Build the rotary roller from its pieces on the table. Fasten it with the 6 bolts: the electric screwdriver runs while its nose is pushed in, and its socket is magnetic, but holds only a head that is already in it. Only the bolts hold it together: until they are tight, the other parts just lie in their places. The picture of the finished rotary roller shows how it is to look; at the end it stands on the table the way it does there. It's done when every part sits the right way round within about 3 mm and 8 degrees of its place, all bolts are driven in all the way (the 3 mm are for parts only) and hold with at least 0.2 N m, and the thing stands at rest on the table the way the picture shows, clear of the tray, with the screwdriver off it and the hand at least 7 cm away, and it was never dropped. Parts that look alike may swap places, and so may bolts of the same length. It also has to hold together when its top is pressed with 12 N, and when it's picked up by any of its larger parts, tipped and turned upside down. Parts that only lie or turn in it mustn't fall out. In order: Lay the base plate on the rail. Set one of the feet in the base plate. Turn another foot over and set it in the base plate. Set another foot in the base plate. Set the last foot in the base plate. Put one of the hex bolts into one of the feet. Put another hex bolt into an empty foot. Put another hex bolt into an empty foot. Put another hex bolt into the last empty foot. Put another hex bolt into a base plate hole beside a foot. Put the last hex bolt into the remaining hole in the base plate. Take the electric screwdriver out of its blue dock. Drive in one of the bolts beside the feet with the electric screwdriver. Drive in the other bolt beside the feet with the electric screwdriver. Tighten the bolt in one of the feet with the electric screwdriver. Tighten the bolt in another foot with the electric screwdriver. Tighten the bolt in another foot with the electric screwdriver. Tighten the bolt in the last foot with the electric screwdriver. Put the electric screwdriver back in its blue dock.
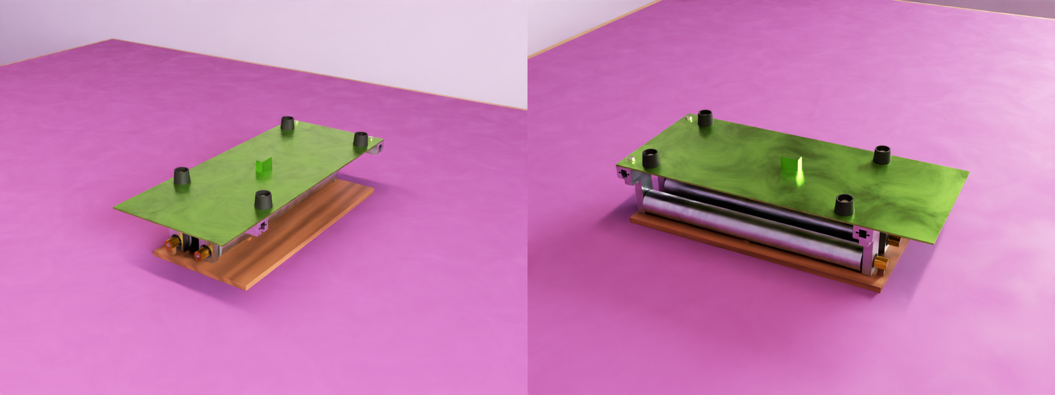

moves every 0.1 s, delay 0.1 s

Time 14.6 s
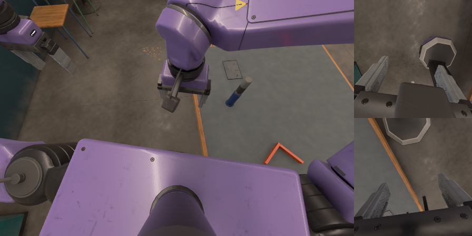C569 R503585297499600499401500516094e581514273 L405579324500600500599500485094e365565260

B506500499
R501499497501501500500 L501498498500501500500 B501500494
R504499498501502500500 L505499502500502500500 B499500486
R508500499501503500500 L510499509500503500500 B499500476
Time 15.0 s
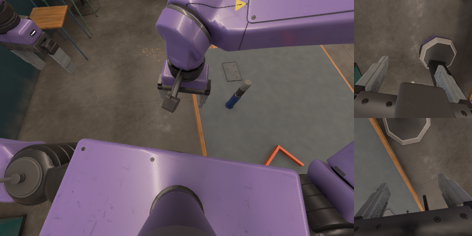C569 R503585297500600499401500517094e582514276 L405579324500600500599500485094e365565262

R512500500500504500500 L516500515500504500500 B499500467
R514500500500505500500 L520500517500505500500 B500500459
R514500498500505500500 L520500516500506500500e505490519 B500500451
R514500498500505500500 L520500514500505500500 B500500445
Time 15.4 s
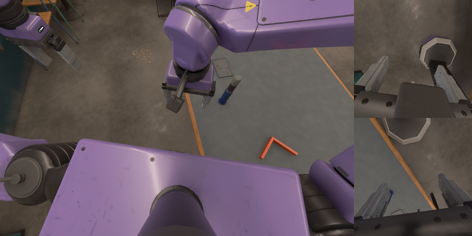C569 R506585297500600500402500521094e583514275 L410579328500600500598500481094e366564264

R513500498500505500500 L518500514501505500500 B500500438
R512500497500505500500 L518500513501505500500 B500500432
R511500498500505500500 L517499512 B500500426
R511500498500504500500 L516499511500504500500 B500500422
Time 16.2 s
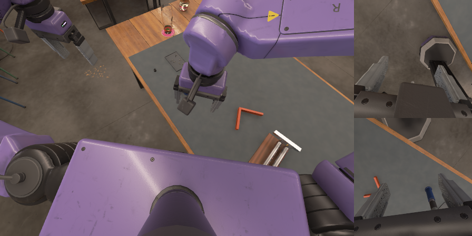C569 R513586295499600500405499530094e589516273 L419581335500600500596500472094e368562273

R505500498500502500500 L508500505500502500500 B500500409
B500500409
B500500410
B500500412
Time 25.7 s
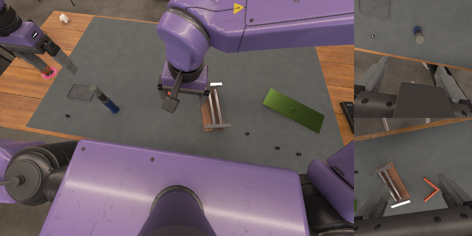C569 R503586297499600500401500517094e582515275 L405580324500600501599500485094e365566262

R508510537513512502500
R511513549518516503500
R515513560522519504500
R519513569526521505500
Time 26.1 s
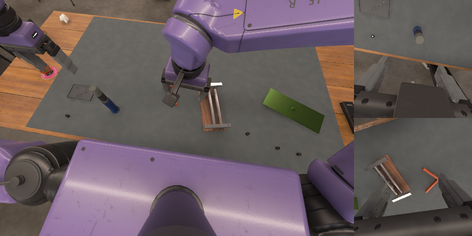C569 R505589307499599511404496527094e582515275 L405580324500600501599500485094e365566262

R523511576529522508500
R526509580531522510500e505499496
R530506581531520513500e506498495
R532504578531517515500e506497494
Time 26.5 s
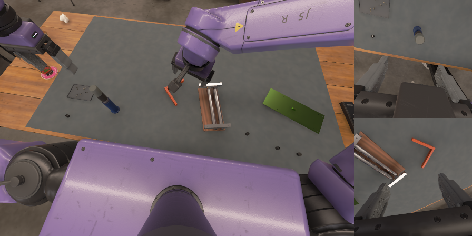C569 R511593328499592538413480545094e584515275 L405580324500600501599500485094e365566262

R533503572529513518500e507498493
R532502563527508519500e508499493
R529501554523501521500e510499492
R523500543519492521500e513500491
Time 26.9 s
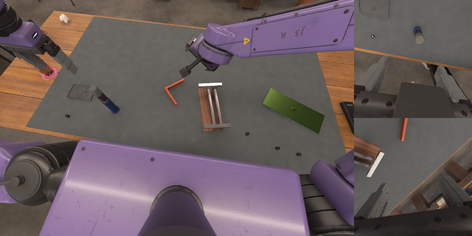C569 R521594351493575565427452548094e585515273 L405580324500600501599500485094e365566261

R516500529513482519500e515501490
R512503512506474513500e518502489
R512509496499469507500e519503488
R519519481492468500500
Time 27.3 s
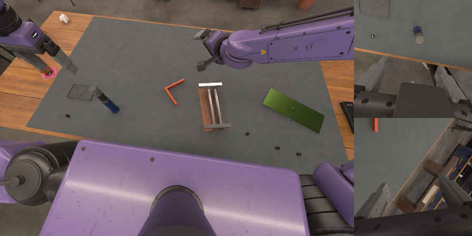C569 R527594363470559575434431528094e589514270 L405580324500600501599500485094e365566261

R531531469486469493500e519504488
R545541460481473487500e518504488
R560547455477477481500e517504489
R572550452474482476500e515504490
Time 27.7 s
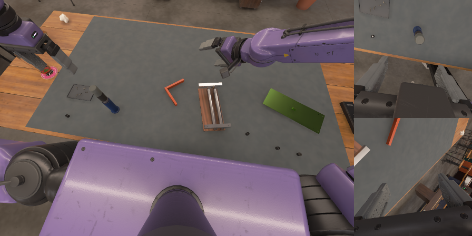C569 R534601356450567555426434512094e595516266 L405580324500600501599500485094e365566262

R582547451474487473500e513504491
R587542453475491472500e512503491
R588535456477495471500e510503492
R584528461479497472500e508503494
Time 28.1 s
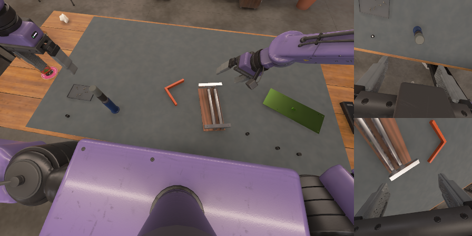C569 R556616341462589527410458512094e600517263 L405580324500600501599500485094e365566261

R577520466482499474500e506502495
R566513473486500477500e504502496
R552508479489501482500e503501497
R537505485492501486500
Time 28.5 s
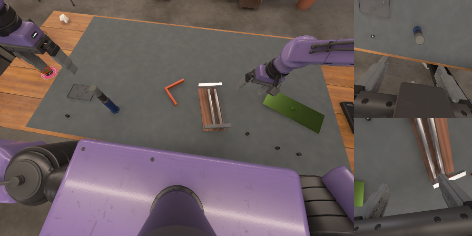C569 R580623330487599507402486515094e603518261 L405580324500600501599500485094e365566261

R522502491e500500500
hold
hold
hold
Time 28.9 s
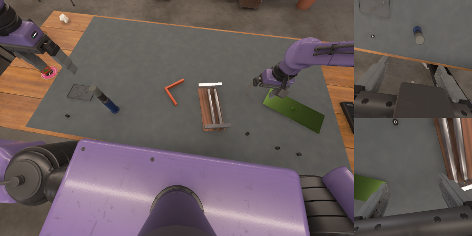C569 R590624326499600500401499517094e603518260 L405580324500600501599500485094e365566262

hold
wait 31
R501496499
R502491499500498500460
R506483500500494500460
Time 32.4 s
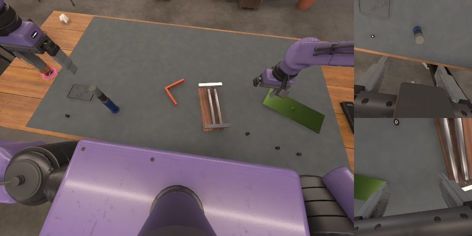C569 R590624326499600500401499517094e603518260 L405580324500600501599500485094e365566262

R513478500500488500460
R526479500500481500476
R539486499500476500500
R551497499500474500500e531523481
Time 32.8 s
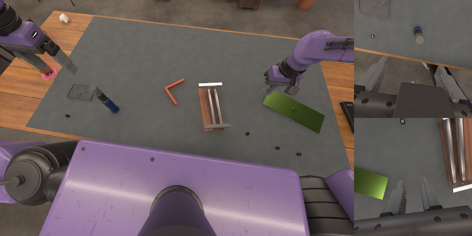C569 R593619326499600500400499507030e606518256 L405580324500600501599500485094e365566262

R560508500500474500500
R564516502500477500500
R565521503500479499500e526534494
R564524502500480499500
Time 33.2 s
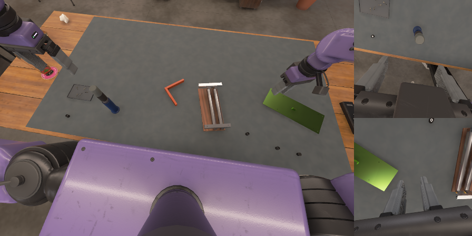C569 R609619326499600500402499480030e615526251 L405580324500600501599500485094e365566262

R562526502500481499500
R561529501500482499500
R560531501500482499500
R560534501500482499500
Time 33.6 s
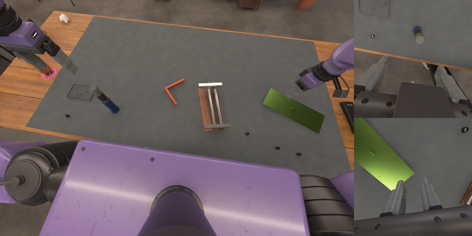C569 R628626327499600500408499460030e621536250 L405580324500600501599500485094e365566262

R560536502500481499500
R558539502501480499500
R556541502501479499500
R549543502501478499500
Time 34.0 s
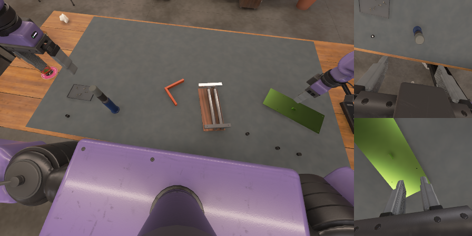C569 R646637327499600499418499443030e624546254 L405580324500600501599500485094e365566262

R542544501501477499500
R530543501501480499500
R519539501501484499500
R509531501
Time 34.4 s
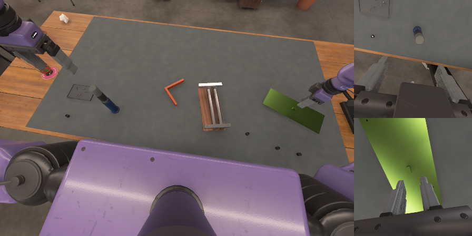C569 R660650327499600499434499425030e624557261 L405580324500600501599500485094e365566261

R504521502
R501512502
hold
hold
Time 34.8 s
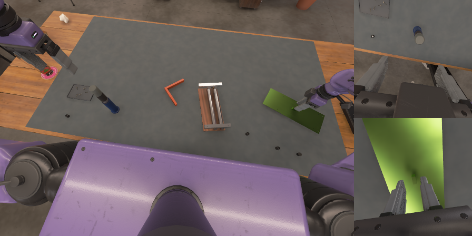C569 R663658327500600500440500420030e623563264 L405580324500600501599500485094e365566262

R500500500500500500500
R500500500
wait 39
R499502500
R499506499
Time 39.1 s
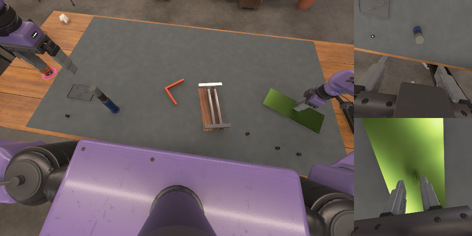C569 R663659327500600500440500420030e623563264 L405580324500600501599500485094e365566262

R499510498
R499513498
R499513498
R500511498
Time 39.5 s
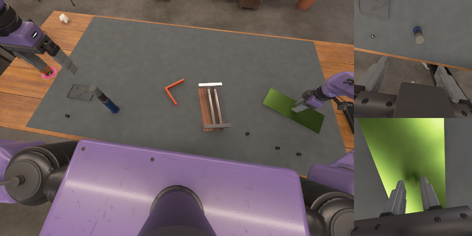C569 R662662327500600499440500420030e623564265 L405580324500600501599500485094e365566262

R500508499
hold
R500502501
hold
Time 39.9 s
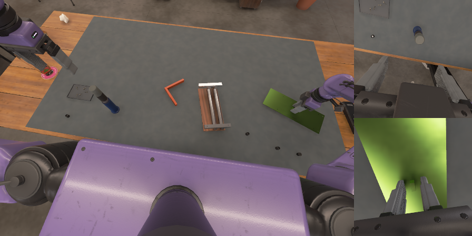C569 R662664326500600499440500420030e623566266 L405580324500600501599500485094e365566262

hold
hold
R500500500500500500470
hold
hold
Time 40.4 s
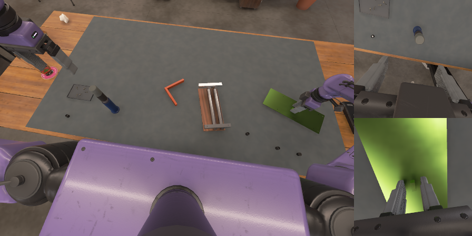C569 R662664327500600500440500420024e623566266 L405580324500600501599500485094e365566262

hold
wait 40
R500498500
R499494500
R497487500500501500500
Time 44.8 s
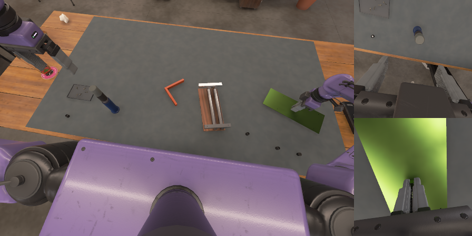C569 R662664326500600499440500420007e623566266 L405580324500600501599500485094e365566262

R492477500500504500500e506484487
R482468501500508500500
R469463502500513500500
R456464504500516500500
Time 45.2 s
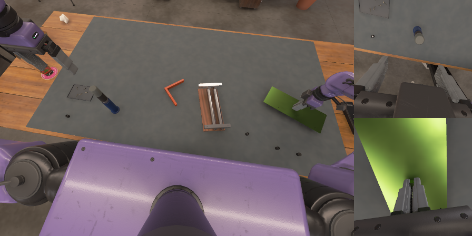C569 R660660326500600500438500422007e624563263 L405581324500600501599500485094e365566261

R444467504500517500500
R435471505500516501500
R430475505499514501500
R428478505499513501500
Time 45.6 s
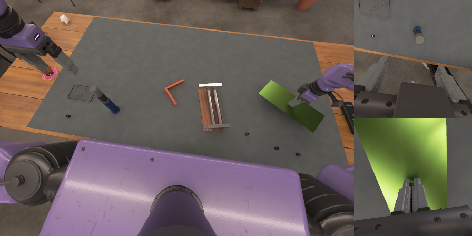C569 R646650328501600500425501434007e625552258 L405581324500600501599500485094e365566261

R427481504499512501500
R427483503499512500500e482471510
R427484503500511500500
R427486503500511500500
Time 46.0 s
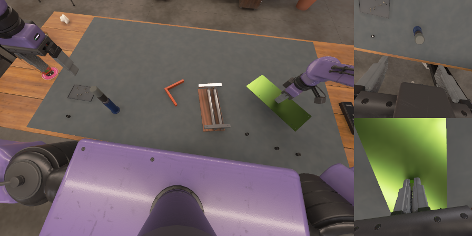C569 R624644330500600500417500444007e621542259 L405581324500600501599500485094e365566261

R427487503500511501500
R427489503499511501500e471475522
R426491502499511501500
R425491503500511500500
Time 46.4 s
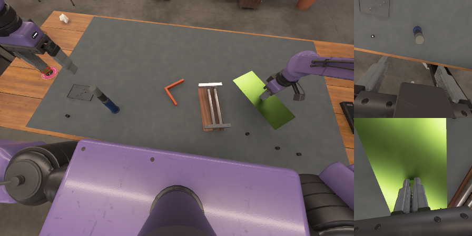C569 R602639331500600500411500455007e613533265 L405580324500600501599500485094e365566262

R426492503500511500500e462480526
R426493503500512500500
R426495504500513501500
R426499504500514501500
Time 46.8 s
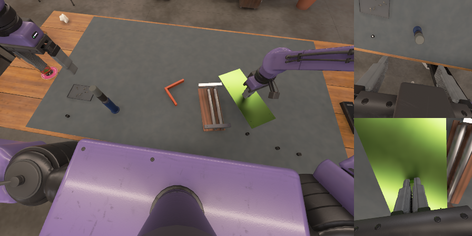C569 R580636333500600500406500466007e602526273 L405580324500600501599500485094e365566261

R428504504500516501500e451494528
R434511504500517501500
R445518503500517500500
R458524502500515501500
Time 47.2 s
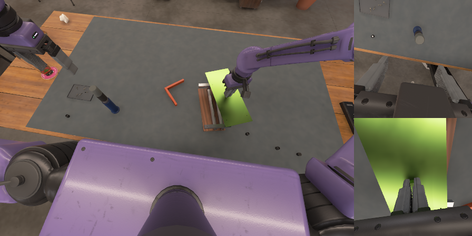C569 R558637334500600500402500482007e587523282 L405581324500600501599500485094e365566261

R474526501500511500500
R486524500
R495518500
R498511500
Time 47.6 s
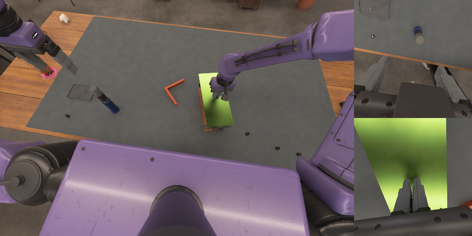C569 R547645335500600499400500496007e576526288 L405581324500600501599500485094e365566261

hold
hold
R500500500
hold
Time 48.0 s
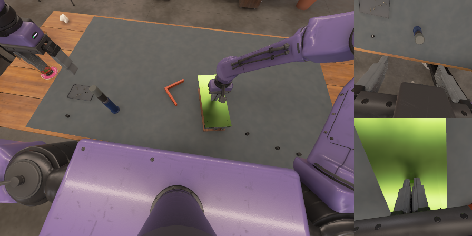C569 R547648335500600500400500496007e575528290 L405580324500600501599500485094e365566261

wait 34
R500500500
R499501500
R499502500
R499503499
R500503499
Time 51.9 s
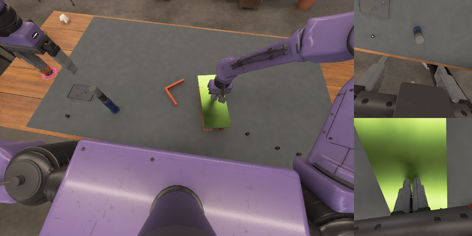C569 R547648335500600500400500496007e575528290 L405580324500600501599500485094e365566261

hold
hold
hold
hold
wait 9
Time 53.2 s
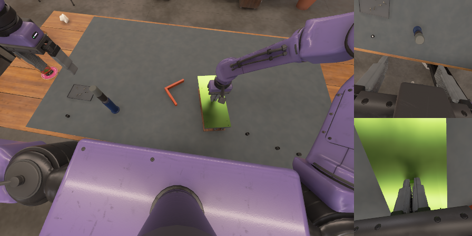C569 R547649335500600500400500496007e574529290 L405580324500600501599500485094e365566261

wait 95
R500501500500500500519
hold
hold
hold
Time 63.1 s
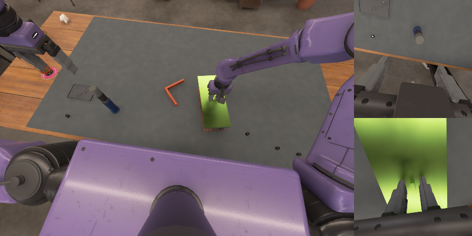C569 R547649335500600500400500496026e574529291 L405580324500600501599500485094e365566261

hold
R500496500
R500491499
R503482496500497500500
R508474491500493500500e518485483
R519470482500487500500
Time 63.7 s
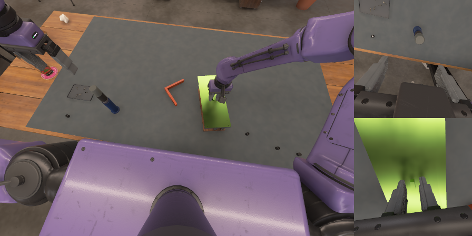C569 R547647335500600500400500496026e575527289 L405581324500600501599500485094e365566261

R529473471500483500500
R540481462499481500500
R547491456499481500500
R550500453499482500500
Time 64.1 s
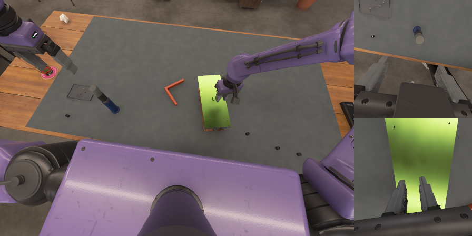C569 R554639328500600500402500481026e584521281 L405580324500600501599500485094e365566261

R551506451500483500500e541495462
R550510450500483500500
R549514451500484500500
R548519452499483500500
